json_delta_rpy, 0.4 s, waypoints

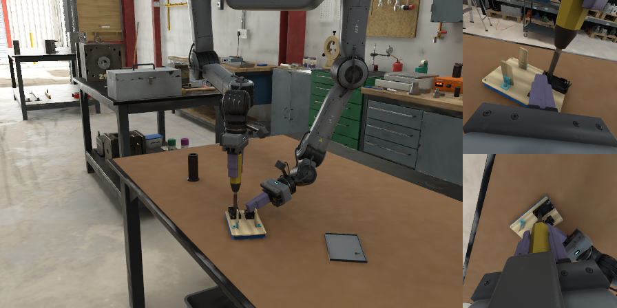R 265 -27 166, -1 -1 -100, -100 -2 1, 32. L 246 17 50, 71 -61 -34, -65 -76 0, 0. Base. Camera 1417 395 594, -89 -34 -29, -36 93 1

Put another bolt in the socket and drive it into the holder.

{"right": {"position": {"x": -1.2, "y": 0.1, "z": -3.7}, "rotation": {"roll": 0.4, "pitch": -0.2, "yaw": -0.4}, "grip": 0.00}, "left": {"position": {"x": -1.6, "y": 2.0, "z": -3.7}, "rotation": {"roll": 0.1, "pitch": 0.7, "yaw": -0.3}}, "base": {"forward": -0.1, "left": 0.1, "turn_left": 0.0}}
